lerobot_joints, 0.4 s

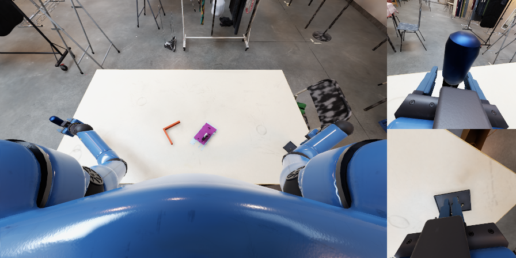R joints 59 33 62 0 -95 -5, 366 -685 65, 0 0 -100, -81 -59 0, 8. L joints 50 20 69 -44 -28 49, 462 773 135, 32 88 -34, 94 -34 0, 66. Torso joints 676. Base. Head 0 63. Camera 93 0 821, 45 0 -89, 0 -100 0
{"right_j1.pos": 58.9, "right_j2.pos": 33.3, "right_j3.pos": 61.7, "right_j4.pos": 0.1, "right_j5.pos": -94.7, "right_j6.pos": -5.1, "right_grip.pos": 9, "left_j1.pos": 49.6, "left_j2.pos": 20.3, "left_j3.pos": 69.0, "left_j4.pos": -44.4, "left_j5.pos": -27.7, "left_j6.pos": 48.6, "left_grip.pos": 70, "t1.pos": 676.1, "forward.pos": 0.0, "left.pos": 0.0, "turn_left.pos": 0.0, "pan.pos": 0.0, "tilt.pos": 63.3}

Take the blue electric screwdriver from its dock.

{"right_j1.pos": 58.9, "right_j2.pos": 33.3, "right_j3.pos": 61.7, "right_j4.pos": 0.1, "right_j5.pos": -94.7, "right_j6.pos": -5.0, "right_grip.pos": 10, "left_j1.pos": 49.6, "left_j2.pos": 20.7, "left_j3.pos": 68.3, "left_j4.pos": -44.6, "left_j5.pos": -27.5, "left_j6.pos": 48.9, "left_grip.pos": 28, "t1.pos": 676.1, "forward.pos": 0.1, "left.pos": 0.0, "turn_left.pos": 0.0, "pan.pos": 0.1, "tilt.pos": 63.3}
